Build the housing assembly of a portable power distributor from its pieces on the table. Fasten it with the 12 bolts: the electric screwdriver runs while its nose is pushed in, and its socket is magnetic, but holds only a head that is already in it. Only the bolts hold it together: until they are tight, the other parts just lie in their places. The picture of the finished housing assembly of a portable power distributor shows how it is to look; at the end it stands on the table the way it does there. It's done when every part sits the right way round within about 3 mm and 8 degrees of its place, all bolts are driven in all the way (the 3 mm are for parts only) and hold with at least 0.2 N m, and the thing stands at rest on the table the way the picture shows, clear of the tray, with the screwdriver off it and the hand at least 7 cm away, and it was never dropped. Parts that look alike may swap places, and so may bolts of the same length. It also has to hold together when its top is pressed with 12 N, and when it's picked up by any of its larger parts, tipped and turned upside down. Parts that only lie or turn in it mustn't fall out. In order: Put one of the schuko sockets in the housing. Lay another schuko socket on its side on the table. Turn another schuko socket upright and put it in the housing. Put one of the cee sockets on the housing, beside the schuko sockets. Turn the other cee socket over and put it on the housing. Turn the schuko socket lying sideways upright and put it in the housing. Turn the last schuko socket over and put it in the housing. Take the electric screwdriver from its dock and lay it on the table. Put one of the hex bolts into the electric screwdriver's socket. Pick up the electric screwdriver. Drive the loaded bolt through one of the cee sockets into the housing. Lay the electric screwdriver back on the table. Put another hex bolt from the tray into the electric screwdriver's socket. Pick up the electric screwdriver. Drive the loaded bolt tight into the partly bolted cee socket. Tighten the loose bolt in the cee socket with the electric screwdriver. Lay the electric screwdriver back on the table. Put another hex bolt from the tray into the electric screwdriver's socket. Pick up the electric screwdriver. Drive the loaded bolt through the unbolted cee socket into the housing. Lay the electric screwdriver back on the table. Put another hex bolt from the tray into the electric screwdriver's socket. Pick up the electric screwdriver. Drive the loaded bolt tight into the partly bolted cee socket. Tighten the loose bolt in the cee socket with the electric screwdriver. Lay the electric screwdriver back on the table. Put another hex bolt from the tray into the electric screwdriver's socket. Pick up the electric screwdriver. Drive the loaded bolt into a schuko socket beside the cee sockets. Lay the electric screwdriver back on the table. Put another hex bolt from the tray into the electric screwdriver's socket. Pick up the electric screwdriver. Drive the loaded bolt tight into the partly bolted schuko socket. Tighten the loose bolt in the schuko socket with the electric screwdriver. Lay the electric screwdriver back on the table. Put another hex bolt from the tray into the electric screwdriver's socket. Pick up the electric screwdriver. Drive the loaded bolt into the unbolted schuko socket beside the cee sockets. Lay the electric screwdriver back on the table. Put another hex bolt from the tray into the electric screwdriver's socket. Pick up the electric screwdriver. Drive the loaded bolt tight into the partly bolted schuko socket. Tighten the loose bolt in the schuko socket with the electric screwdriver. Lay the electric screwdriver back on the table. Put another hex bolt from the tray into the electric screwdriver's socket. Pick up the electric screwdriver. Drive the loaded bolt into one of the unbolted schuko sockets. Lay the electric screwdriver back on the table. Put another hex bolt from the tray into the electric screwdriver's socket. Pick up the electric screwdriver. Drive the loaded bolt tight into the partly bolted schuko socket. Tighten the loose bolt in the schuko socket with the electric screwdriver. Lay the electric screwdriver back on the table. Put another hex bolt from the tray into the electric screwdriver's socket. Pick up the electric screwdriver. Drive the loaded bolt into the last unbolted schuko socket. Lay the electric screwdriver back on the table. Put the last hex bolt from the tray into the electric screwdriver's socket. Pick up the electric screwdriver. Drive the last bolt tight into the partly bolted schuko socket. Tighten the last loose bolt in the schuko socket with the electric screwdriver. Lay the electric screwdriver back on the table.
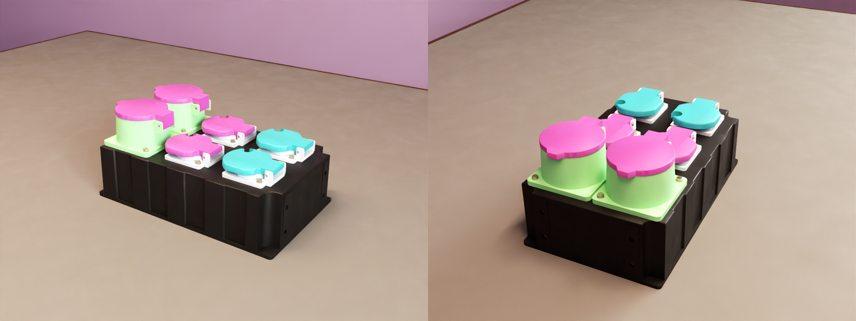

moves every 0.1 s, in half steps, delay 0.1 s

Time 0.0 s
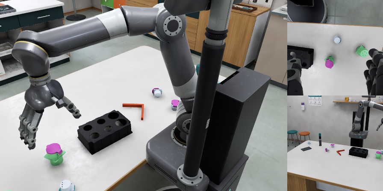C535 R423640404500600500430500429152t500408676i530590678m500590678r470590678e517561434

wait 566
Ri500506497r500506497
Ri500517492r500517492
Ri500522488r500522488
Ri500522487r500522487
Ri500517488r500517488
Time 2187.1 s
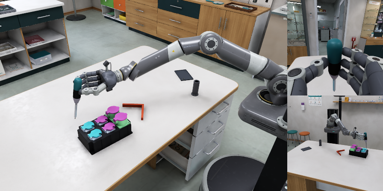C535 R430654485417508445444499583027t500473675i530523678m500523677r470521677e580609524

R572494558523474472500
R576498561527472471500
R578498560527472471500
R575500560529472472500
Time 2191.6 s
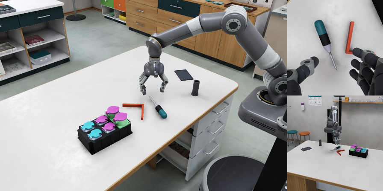C535 R514694545498600495400498497080t500447676i530550678m500550678r470550678e598583514

R498444499
R500442500
R502442501
R502448501
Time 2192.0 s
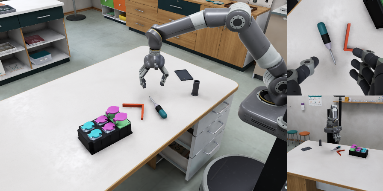C535 R514681545498600495400498497080t500447676i530550678m500550678r470550678e601580514

R502462501
R502476501
R502488501
hold
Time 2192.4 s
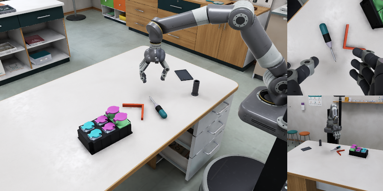C535 R514674545498600495400498497080t500447676i530550678m500550678r470550678e604578513

hold
hold
hold
hold
hold
hold
hold
R500500500
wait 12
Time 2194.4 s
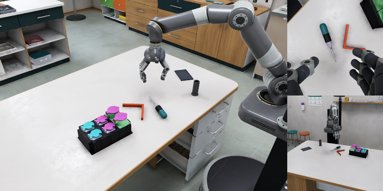C535 R514674545498600495400498497080t500447676i530550678m500550678r470550678e604578513

hold
hold
hold
hold
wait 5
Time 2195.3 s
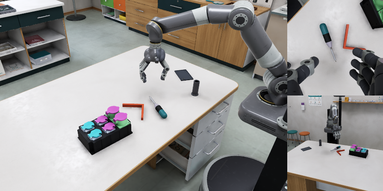C535 R514674545498600495400498497080t500447676i530550678m500550678r470550678e604578513

hold
hold
hold
hold
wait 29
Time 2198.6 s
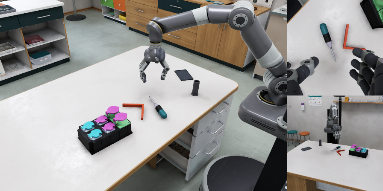C535 R514674545498600495400498497080t500447676i530550678m500550678r470550678e604578513

hold
hold
hold
hold
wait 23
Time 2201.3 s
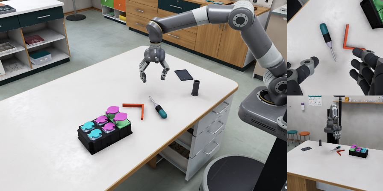C535 R514674545498600495400498497080t500447676i530550678m500550678r470550678e604578513

hold
hold
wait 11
R503506497500498500500t500507500i500493500m500492500r500492500
R508520494500494500500t500512500i500488500m500488500r500488500
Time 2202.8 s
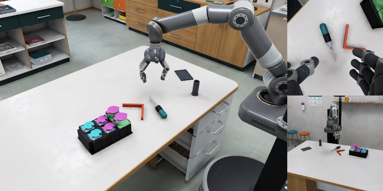C535 R514674545498600495400498497080t500447676i530550678m500550678r470550678e604578513

R514540486501488498500t500512500i500488500m500489500r500489500
R521564475503482500500t500506499i500497499m500497499r500497500
R525580467503476500500t500515497i500492499m500492499r500492499
R531588463504474498500t500523494i500488498m500487498r500487498e493504484
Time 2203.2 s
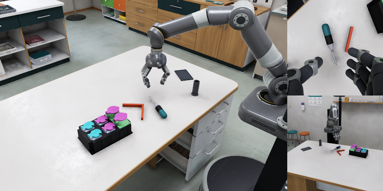C535 R517683542499600496401499488058t500458676i530539678m500539678r470540678e604578513

R530590465504474498500t500519495m500489498r500488498
R527588465503474500500t500492502i500503501m500504501r500504501
R524576471502478501500
R519554477502484501500
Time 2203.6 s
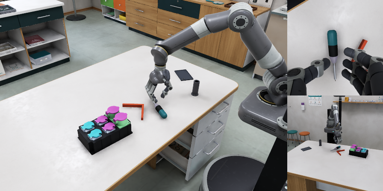C535 R523702534501600499405500468032t500475672i530530677m500530677r470530677e602579510

R510532485502490501500
R505512494m500501500r500501500
hold
hold
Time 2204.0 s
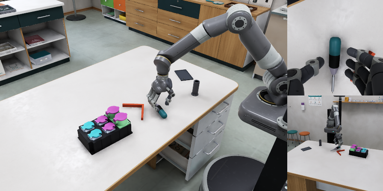C535 R526711531500600500408500460054t500461676i530537678m500537678r470537678e600580510

hold
hold
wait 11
R500504500
R502514501
